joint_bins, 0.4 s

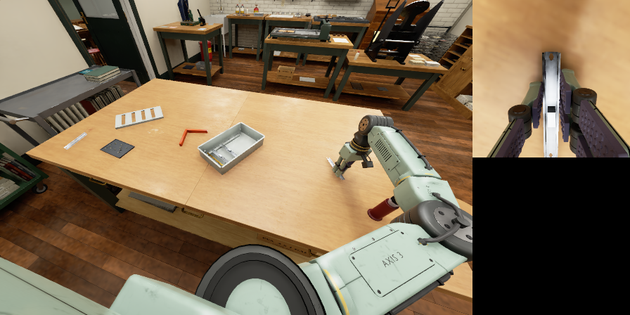R joints 61 90 -92 67 91 -89 -18, 792 -296 786, 0 0 -100, -40 91 0, 16. Torso joints 621. Base. Head 17 47. Camera 233 23 1350, 65 20 -73, 29 -96 0

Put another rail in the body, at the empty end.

123 142 137 134 138 115 132 17 128 128 128 128 128 128
